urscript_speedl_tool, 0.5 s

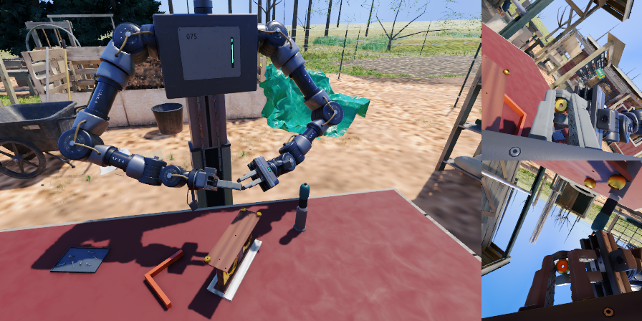R -18 430 614, 98 9 -17, 7 64 77, 17. L 0 422 620, -71 -9 -70, -50 -64 58, 17. Base. Camera 665, -1 48 88, 100 2 0

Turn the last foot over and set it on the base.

speedl(in_tool([0.001, 0.000, -0.001, 0.00, 0.00, 0.00]), a=5) # right
rq_move(255) # right
speedl(in_tool([0.000, 0.000, -0.001, 0.00, 0.00, 0.00]), a=5) # left
rq_move(182) # left
set_base([0.000, 0.000, 0.000])
